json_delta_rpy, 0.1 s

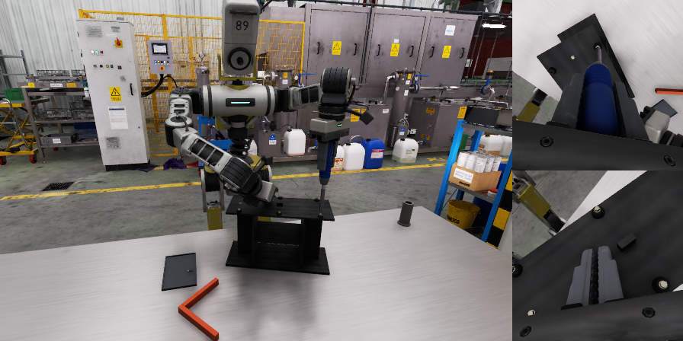R 481 19 205, -52 53 -67, 71 70 0, 4. L 580 146 348, -2 -1 -100, 50 -87 0, 29. Base. Camera 1197 -186 570, -92 21 -34, 22 97 1

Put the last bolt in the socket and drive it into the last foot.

{"right": {"grip": 0.07}, "left": {"position": {"x": 0.0, "y": 0.0, "z": 8.6}, "grip": 0.00}}
